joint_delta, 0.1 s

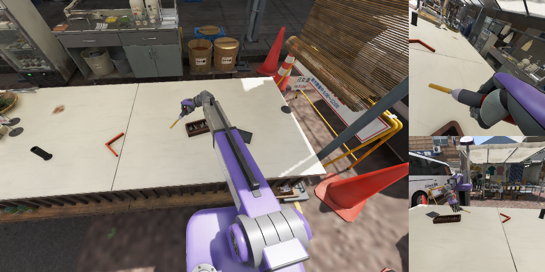R joints -8 80 191 42 -52 -52, 775 227 896, 0 23 -97, 71 69 16, 6, tips 15 37 119, 21 59 122, 5 56 121, -12 55 120, -28 57 107. Torso joints 683. Base. Head -5 54. Camera 30 165 1653, 58 -5 -81, -9 -100 0

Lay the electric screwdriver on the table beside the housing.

R491468482555547548495t501508497i500493498m500500500r500500500l501500500 B500500500
